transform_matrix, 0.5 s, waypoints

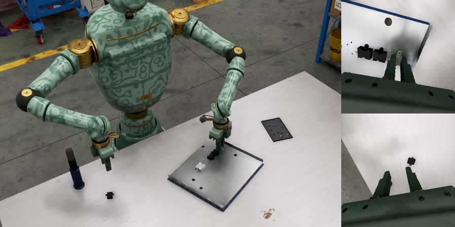R 425 -333 139, -1 1 -100, 100 -1 -1, 36. L 505 175 29, 2 -2 -100, -35 94 -3, 12. Base. Camera 1607 -652 1380, -68 36 -64, 51 86 -5
right matrix: 0.011 1.000 -0.009 0.425 1.000 -0.011 0.007 -0.333 0.007 -0.009 -1.000 0.139; gripper: 0.036
left matrix: -0.937 -0.348 0.025 0.505 -0.349 0.937 -0.023 0.175 -0.015 -0.031 -0.999 0.029; gripper: 0.012
base: 0.000 0.000 0.000

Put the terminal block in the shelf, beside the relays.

right matrix: 0.011 1.000 -0.009 0.425 1.000 -0.011 0.007 -0.333 0.007 -0.009 -1.000 0.138
left matrix: -0.937 -0.349 0.017 0.503 -0.349 0.937 -0.030 0.174 -0.005 -0.034 -0.999 0.024; gripper: 0.009
